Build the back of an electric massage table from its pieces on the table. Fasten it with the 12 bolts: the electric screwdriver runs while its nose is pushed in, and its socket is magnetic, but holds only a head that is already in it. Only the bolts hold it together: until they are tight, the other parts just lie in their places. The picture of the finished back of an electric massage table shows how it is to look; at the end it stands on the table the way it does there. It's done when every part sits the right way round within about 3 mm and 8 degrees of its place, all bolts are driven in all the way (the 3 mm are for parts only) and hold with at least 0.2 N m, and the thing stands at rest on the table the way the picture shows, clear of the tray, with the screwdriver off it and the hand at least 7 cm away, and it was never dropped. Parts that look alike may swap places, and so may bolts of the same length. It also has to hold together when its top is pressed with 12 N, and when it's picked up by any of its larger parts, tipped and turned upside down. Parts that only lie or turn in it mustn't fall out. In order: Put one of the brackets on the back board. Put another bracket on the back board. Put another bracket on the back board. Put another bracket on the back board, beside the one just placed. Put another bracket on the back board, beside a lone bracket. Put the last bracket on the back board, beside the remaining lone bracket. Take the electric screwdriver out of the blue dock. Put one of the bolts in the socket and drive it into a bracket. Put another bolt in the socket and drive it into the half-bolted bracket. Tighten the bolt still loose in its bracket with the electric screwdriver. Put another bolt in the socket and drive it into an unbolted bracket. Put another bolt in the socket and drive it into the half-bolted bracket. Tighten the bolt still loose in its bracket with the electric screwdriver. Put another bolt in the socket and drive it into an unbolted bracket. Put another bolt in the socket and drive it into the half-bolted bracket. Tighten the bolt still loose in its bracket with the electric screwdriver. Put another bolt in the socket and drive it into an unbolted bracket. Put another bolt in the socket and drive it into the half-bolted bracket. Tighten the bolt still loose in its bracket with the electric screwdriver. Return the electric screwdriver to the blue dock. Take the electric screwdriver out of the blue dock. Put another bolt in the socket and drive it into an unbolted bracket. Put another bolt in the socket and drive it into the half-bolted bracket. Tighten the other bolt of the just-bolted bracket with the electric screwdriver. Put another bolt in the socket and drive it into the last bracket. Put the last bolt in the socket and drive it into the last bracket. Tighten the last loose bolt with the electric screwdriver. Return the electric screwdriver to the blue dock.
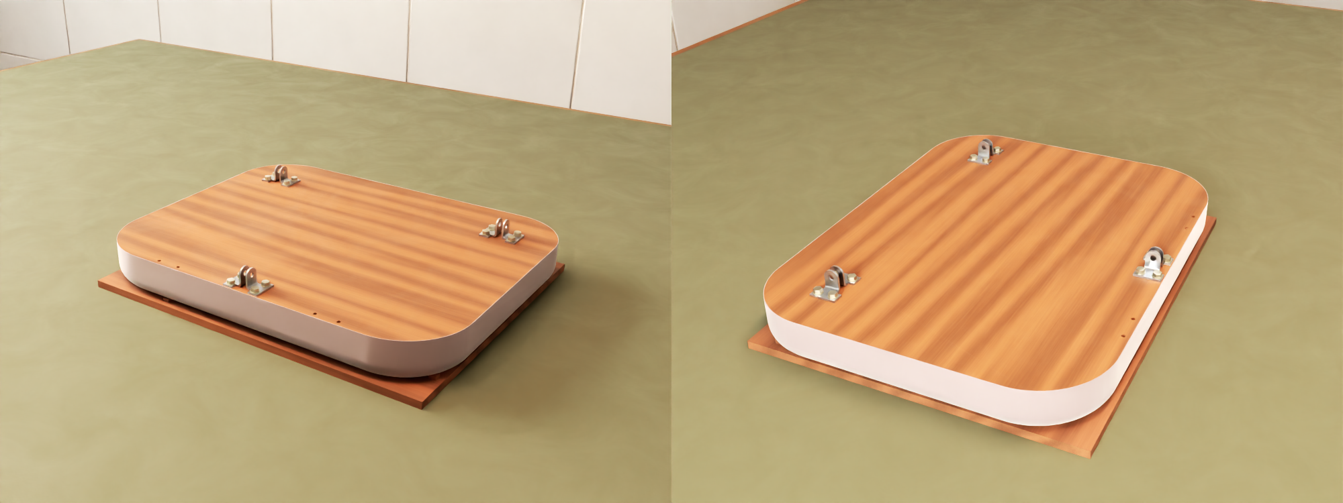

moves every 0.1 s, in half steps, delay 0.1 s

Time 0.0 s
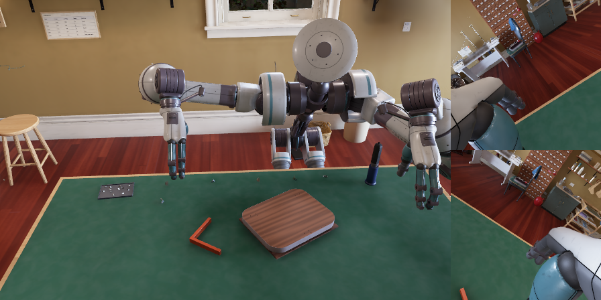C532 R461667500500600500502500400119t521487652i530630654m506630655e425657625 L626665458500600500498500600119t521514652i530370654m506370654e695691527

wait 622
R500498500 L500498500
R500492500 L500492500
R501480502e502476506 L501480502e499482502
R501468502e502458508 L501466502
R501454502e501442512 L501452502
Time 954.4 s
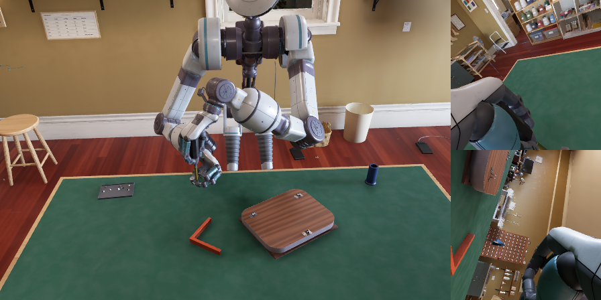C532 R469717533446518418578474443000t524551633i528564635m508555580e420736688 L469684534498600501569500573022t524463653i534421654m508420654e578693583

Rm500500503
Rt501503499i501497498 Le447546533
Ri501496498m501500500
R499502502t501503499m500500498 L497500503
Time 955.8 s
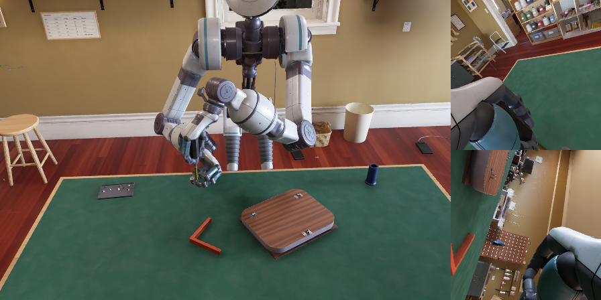C532 R469717533446518418578474443000t524552633i528564635m509555582e420736688 L469684533499600501569500573022t524463653i534421654m508420654e572698587

hold
hold
hold
hold
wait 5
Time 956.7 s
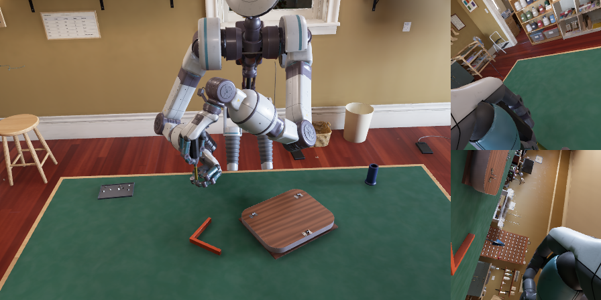C532 R469717533446518418578474443000t524552633i528564635m509555582e420736688 L469684533499600501569500573022t524463653i534421654m508420654e572698587

hold
hold
hold
hold
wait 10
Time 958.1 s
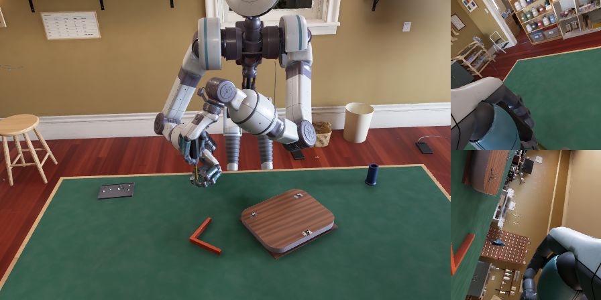C532 R469717533446518418578474443000t524552633i528564635m509555582e420736688 L469684533499600501569500573022t524463653i534421654m508420654e572698587

hold
hold
hold
hold
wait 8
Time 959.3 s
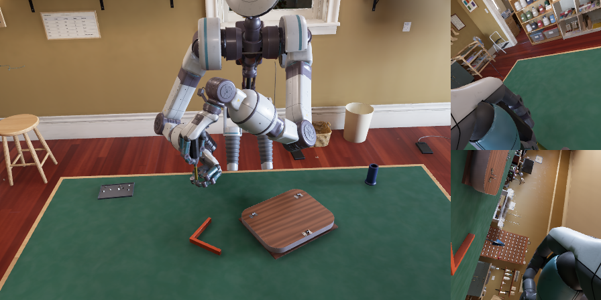C532 R469717533446518418578474443000t524552633i528564635m509555582e420736688 L469684533499600501569500573022t524463653i534421654m508420654e572698587

hold
hold
hold
hold
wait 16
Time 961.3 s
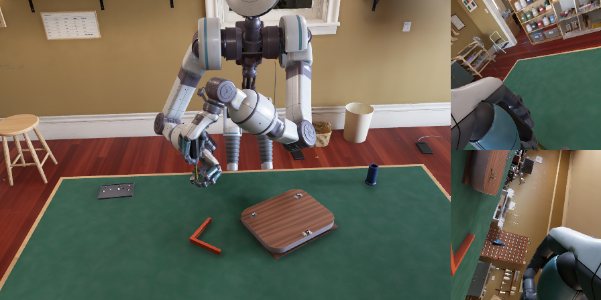C532 R469717533446518418578474443000t524552633i528564635m509555582e420736688 L469684533499600501569500573022t524463653i534421654m508420654e572698587

hold
hold
hold
hold
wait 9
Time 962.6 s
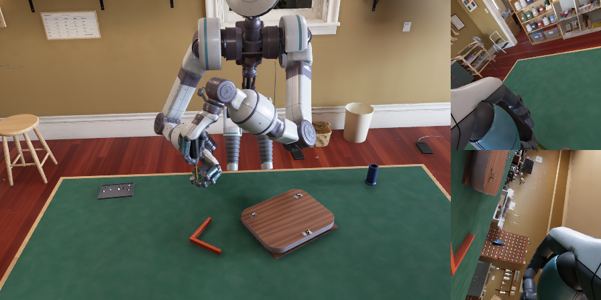C532 R469717533446518418578474443000t524552633i528564635m509555582e420736688 L469684533499600501569500573022t524463653i534421654m508420654e572698587

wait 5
R504500505t500500499i500499499m500500501 L504490499e507492494
R508498512t500495500i499505500m500500503 L508478498500498500500e516478483
R504496524503502497500t500491501i499509500m500499509 L521460494e537456469
R495494535507504494500t501491501i499509500 L534448489500496500500e559434457
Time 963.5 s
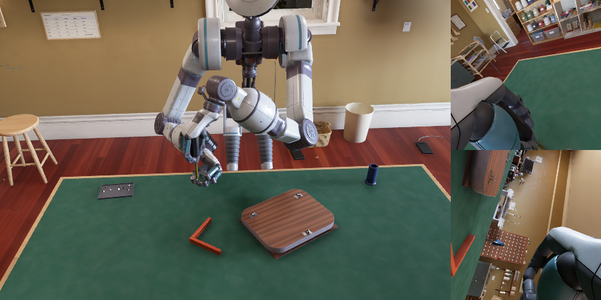C532 R470717535446518418578474443000t524549632i528567635m509555584e420736689 L470682533499600501568500573022t524463653i534421654m508420654e573697586

R472496541513508488500m500500506 L555438481500494500500e586414451
R450502543520512482500t500498500m500500503 L570438477500494500500e608402454
R426504541524516475500 L586446472501494502500e623400464
R410510541527520470500m500500501 L595458468502494501500e611426482
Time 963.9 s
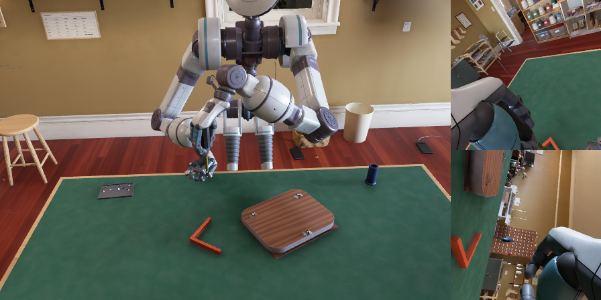C532 R462717543444532424572473436002t524542633i527575635m509554592e415733693 L482670529499600500566501575022t524463653i534421654m508420654e589681577

R401514540529522469500 L601472466502494501500
R401520540529524469500 L600480471502494499500
R401522540526526468500 L600492471500494500500
R399520540525528468500 L601496468500494500500
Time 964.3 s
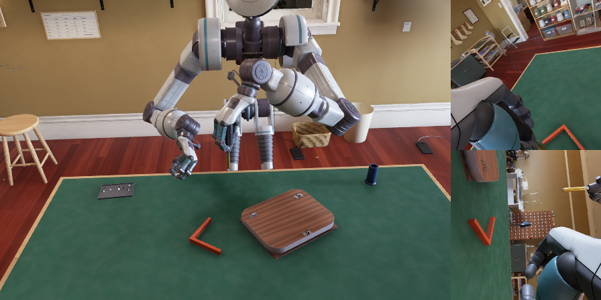C532 R440722553445561443553473420002t524542633i527575635m509554592e403724701 L504665522498600500562501579022t524463653i534421654m508420654e612672577

R399520540523528469500 L601504468500494500500e573500524
R399522540521528469500 L599506467500494500500
R397526541518530468500 L599514467502494499500
R397528539516530469500 L601520466502494499500
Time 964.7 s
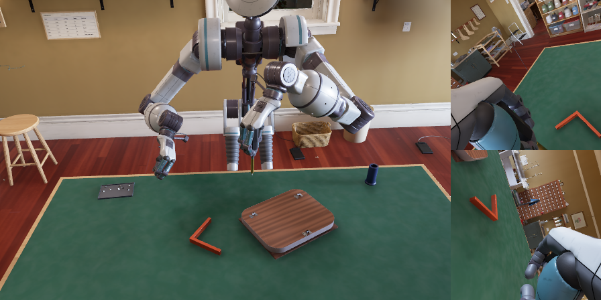C532 R423727561450577460534475409002t524542633i527575635m509554592e399719707 L522666516498600500559501581022t524463653i534421654m508420654e623672581

R397530539517530471500 L599528467499494498500
R397528539515530471500 L597534469499494498500e550524538
R398528538515532471500 L593542470499494498500
R400532536512532470500 L588548472500494500500
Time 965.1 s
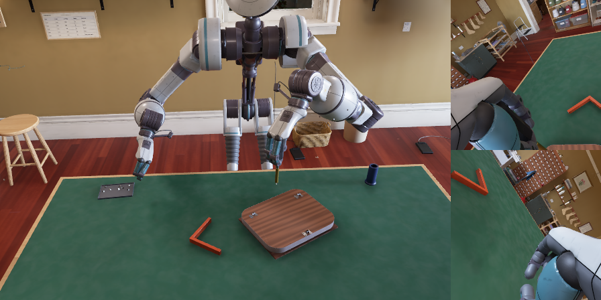C532 R400734571465592481506482402002t524542633i527575635m509554592e397714716 L545674508498600501555500584022t524463653i534421654m508420654e638677590

R399534534510530470500 L582558473500494500500
R397536534509530471500 L577564477500494500500
R398540536507530473500 L569572479499492498500
R399546540507530473500 L561576479499492498500
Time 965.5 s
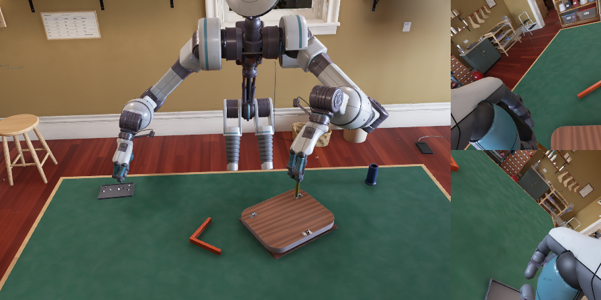C532 R380742579483598492482489402002t524542633i527575635m509554592e398714720 L561687503498600501551500586022t524463653i534421654m508420654e646682599

R411546537505528474500 L547584483500494500500
R423542529504524478500 L540588487500494500500
R447534519502518485500 L529586492500494500500
R466524511501512489500 L522578496
